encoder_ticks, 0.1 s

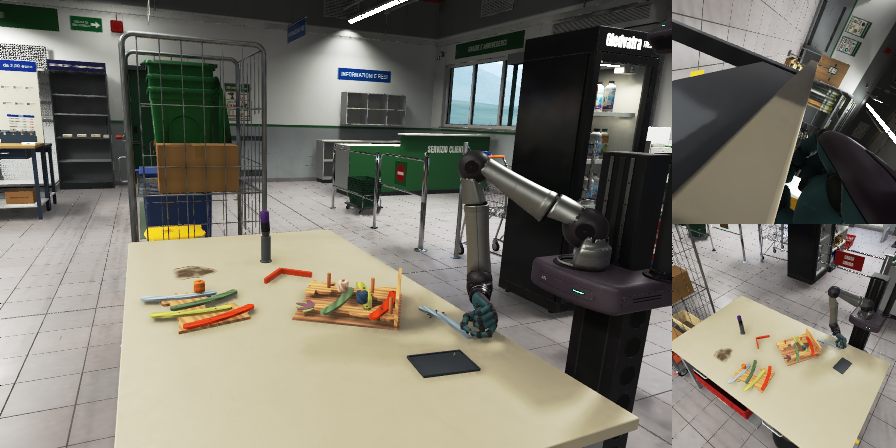R joints 50 65 3 123 -100 -70 -86, 396 -38 14, 91 24 -34, -26 97 -1, 0, tips 18 38 106, 19 57 107, 7 45 65, -10 42 57, -21 41 53. Torso joints 643. Base. Camera 1181 916 573, -37 -90 -22, -93 37 3
2618,2787,2079,3449,906,1250,1068,0,18,38,106,19,57,107,7,45,65,-10,42,57,-21,41,53,643,0,0,2048

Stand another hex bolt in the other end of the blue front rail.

2618,2788,2079,3448,906,1249,1068,2,18,33,107,18,61,107,7,44,67,-10,41,59,-21,40,54,643,0,0,2048
